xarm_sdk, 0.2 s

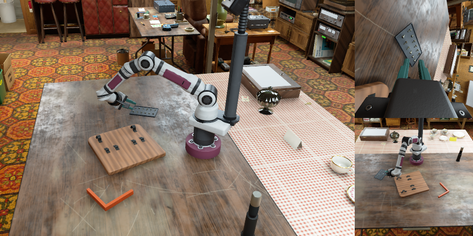R -15 -437 94, -80 4 -60, -58 23 79, 20. Camera 1142 506 932, -74 -42 -52, -51 86 3
arm.set_servo_cartesian([-15.5, -436.6, 94.1, 127.3, -9.3, -99.6])
arm.set_gripper_position(215)

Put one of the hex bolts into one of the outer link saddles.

arm.set_servo_cartesian([-29.7, -444.0, 94.4, 125.2, 2.1, -88.0])
